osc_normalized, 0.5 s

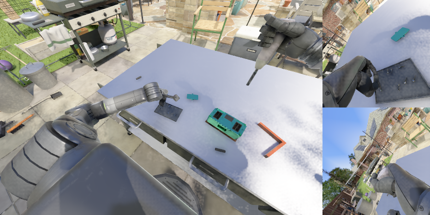R 571 51 445, -38 92 9, 92 38 2, 0, tips 36 64 103, 20 35 74, 5 36 75, -9 29 71, -21 28 69. L 457 318 28, 0 1 -100, -95 -31 -1, 0, tips 17 -40 106, 19 -53 108, 7 -43 72, -10 -41 64, -21 -40 58. Base. Head 36 50. Camera 86 46 589, 48 38 -79, 58 -81 -4

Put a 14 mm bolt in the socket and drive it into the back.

[0.000, 0.000, 0.000, 0.000, 0.000, 0.000, 1.00, 0.000, 0.000, 0.000, 0.000, 0.000, 0.000, 0.000, 0.000, 0.000, 0.000, 0.000, 0.000, 0.000, 0.000, 0.000, 0.011, -0.049, 0.137, 0.062, -0.004, -0.034, 1.00, 0.000, 0.000, 0.000, 0.000, 0.000, 0.000, 0.000, 0.000, 0.000, 0.000, 0.000, 0.000, 0.000, 0.000, 0.000, 0.000, 0.000, 0.000, 0.000, 0.000]
